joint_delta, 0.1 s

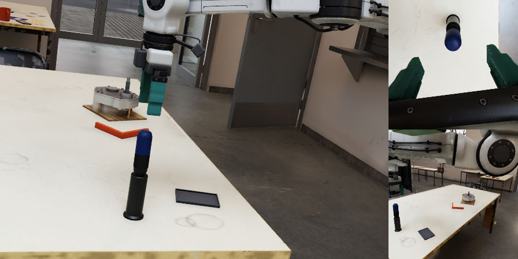R joints -33 93 101 83 85 79 134, 949 -3 271, 0 1 -100, 5 100 1, 94. Torso joints 499. Base. Camera 1256 1110 553, -34 -90 -27, -94 30 17

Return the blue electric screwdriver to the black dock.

done
